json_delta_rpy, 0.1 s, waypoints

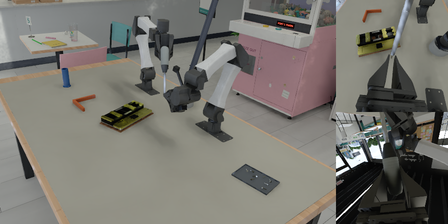R 188 63 309, 51 86 -4, -86 51 -1, 37. L 231 145 168, 12 -83 -54, -97 1 -24, 13. Camera 965 1171 723, -52 -72 -45, -82 58 3

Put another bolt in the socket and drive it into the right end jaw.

{"right": {"position": {"x": 5.0, "y": 1.3, "z": -1.3}, "rotation": {"roll": 0.1, "pitch": 0.0, "yaw": -0.1}, "grip": 0.37}, "left": {"position": {"x": 14.6, "y": 61.9, "z": -4.4}, "rotation": {"roll": -0.1, "pitch": -0.1, "yaw": 0.3}}}
